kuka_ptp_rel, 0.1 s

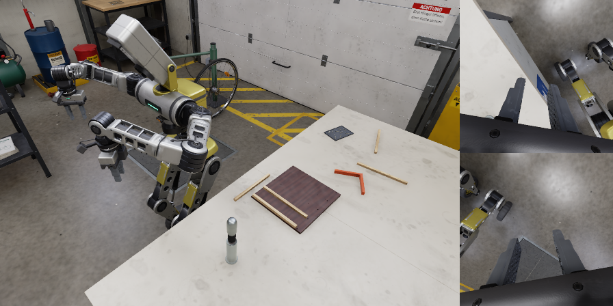R joints 100 72 -74 123 -72 110 4, 329 -293 303, -1 0 -100, 76 -64 0, 44. L joints 105 47 -83 108 -74 105 18, 401 191 310, 0 1 -100, -71 -70 -1, 30. Torso joints 390. Base. Camera 673 979 1011, -56 -53 -63, -69 73 0

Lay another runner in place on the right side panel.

SET_base({forward -30.3, left 0.0, turn_left -0.09})
